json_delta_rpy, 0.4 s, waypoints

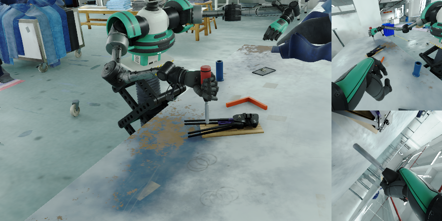R 786 -381 222, 92 -38 -10, 36 91 -19, 0, tips 37 65 102, 19 34 73, 6 33 73, -9 28 70, -21 27 69. L 545 341 208, -44 -28 -85, -25 95 -19, 2, tips 17 -34 106, 18 -59 108, 7 -44 74, -10 -40 66, -21 -39 60. Base. Camera 1503 -1265 720, -67 61 -43, 70 71 -9

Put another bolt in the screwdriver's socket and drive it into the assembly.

{"right": {"position": {"x": -0.2, "y": 0.3, "z": 1.3}, "rotation": {"roll": 0.1, "pitch": 0.3, "yaw": 0.0}, "thumb": {"thumb_x": -2.9, "thumb_y": 7.7, "thumb_z": -4.8}, "index": {"index_x": 1.3, "index_y": 10.0, "index_z": -21.0}, "middle": {"middle_x": -0.2, "middle_y": 10.0, "middle_z": -18.0}, "ring": {"ring_x": -2.0, "ring_y": 11.9, "ring_z": -21.1}, "little": {"little_x": -1.6, "little_y": 13.1, "little_z": -21.0}}, "left": {"position": {"x": -19.2, "y": 34.1, "z": -31.6}, "rotation": {"roll": 6.8, "pitch": -13.4, "yaw": -21.9}, "thumb": {"thumb_x": 0.1, "thumb_y": -0.1, "thumb_z": 0.0}, "index": {"index_x": -0.1, "index_y": -0.1, "index_z": 0.1}, "middle": {"middle_x": 0.0, "middle_y": 0.0, "middle_z": 0.1}, "ring": {"ring_x": 0.0, "ring_y": 0.0, "ring_z": 0.3}, "little": {"little_x": 0.0, "little_y": -0.1, "little_z": -0.6}}, "base": {"forward": 0.1, "left": -0.1, "turn_left": 0.0}}
